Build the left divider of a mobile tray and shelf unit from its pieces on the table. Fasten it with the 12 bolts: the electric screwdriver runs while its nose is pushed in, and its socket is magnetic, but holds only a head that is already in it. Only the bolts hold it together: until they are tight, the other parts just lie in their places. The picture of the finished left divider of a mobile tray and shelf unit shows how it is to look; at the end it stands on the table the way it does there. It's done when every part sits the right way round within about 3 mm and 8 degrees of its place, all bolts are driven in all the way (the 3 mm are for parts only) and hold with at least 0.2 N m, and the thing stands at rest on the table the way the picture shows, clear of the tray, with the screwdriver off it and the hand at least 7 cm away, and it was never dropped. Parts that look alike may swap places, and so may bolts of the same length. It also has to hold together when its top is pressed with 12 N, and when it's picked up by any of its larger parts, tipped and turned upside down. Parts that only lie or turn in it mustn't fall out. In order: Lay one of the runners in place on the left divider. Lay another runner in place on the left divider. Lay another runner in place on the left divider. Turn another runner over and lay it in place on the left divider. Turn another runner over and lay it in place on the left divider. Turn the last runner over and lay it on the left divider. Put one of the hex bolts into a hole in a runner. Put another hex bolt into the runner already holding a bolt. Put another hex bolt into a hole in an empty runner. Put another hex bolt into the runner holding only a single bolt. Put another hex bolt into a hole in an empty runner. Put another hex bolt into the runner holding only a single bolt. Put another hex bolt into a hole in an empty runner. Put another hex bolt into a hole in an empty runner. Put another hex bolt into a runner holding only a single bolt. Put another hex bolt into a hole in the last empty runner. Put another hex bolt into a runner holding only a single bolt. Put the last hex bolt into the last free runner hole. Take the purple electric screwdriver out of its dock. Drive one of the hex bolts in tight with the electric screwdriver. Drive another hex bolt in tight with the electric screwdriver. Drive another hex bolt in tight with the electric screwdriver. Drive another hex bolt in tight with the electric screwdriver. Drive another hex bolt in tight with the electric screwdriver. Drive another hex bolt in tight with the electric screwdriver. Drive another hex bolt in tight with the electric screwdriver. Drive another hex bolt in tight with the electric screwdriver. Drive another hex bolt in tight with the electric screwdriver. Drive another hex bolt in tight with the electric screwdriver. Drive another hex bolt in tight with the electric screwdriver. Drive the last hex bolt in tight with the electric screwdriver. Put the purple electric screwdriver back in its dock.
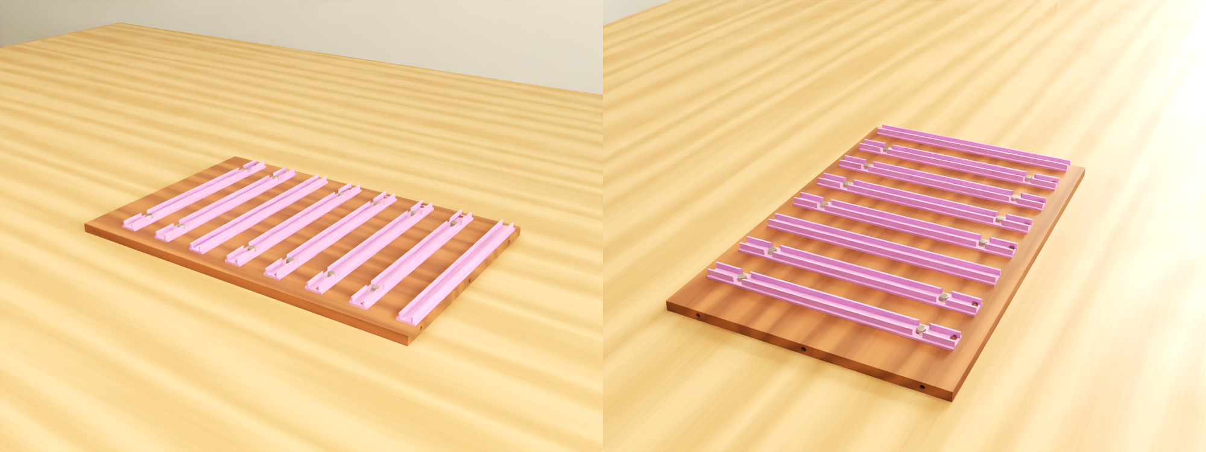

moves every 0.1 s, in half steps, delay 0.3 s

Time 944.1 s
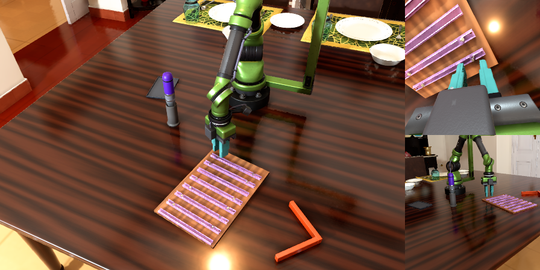C543 R508698443500600500438500579026e533583488

R496502502500420500500
R496502502500424500500
R496504500500432500500
R496504500500448500500
R498502500500466500500
